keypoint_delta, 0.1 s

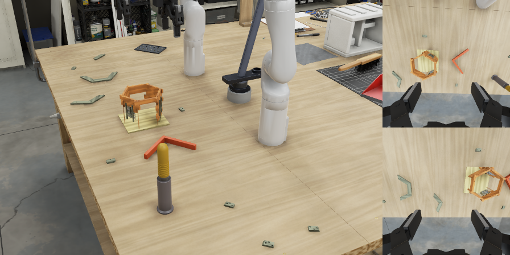R -260 485 1617, -1 100 0, 42 0 -91, 85. L -67 441 1362, 0 100 0, 45 0 -89, 85. Camera 827, 0 51 86, 100 0 0

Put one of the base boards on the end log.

R482504521518500465483500537 L511494472491501541510501460
